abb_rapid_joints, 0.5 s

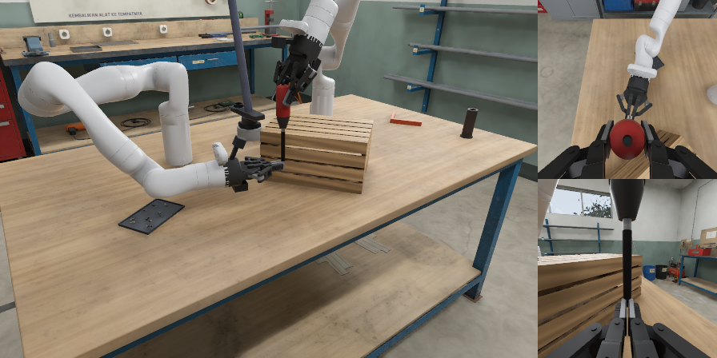R joints -60 84 -41 110 -49 50 162, 476 -221 105, 27 96 0, 96 -27 0, 2. L joints 28 40 -28 64 -4 57 -135, 481 -200 297, 0 -51 -86, -100 0 0, 37. Camera 1245 -787 534, -73 52 -44, 58 82 0
T_ROB_R: MoveAbsJ [-59.8,84.3,-41.3,110.5,-48.9,50.2,162.2], vmax, fine, tool0;
T_ROB_R: g_MoveTo 1.7;
T_ROB_L: MoveAbsJ [28.0,39.5,-27.7,63.8,-4.1,56.6,-134.8], vmax, fine, tool0;
T_ROB_L: g_MoveTo 36.9;

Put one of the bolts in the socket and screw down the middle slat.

T_ROB_R: MoveAbsJ [-59.7,84.4,-41.4,110.4,-48.9,50.6,162.1], vmax, fine, tool0;
T_ROB_R: g_MoveTo 0.0;
T_ROB_L: MoveAbsJ [28.1,39.5,-27.7,63.6,-4.2,56.8,-134.8], vmax, fine, tool0;
T_ROB_L: g_MoveTo 27.1;
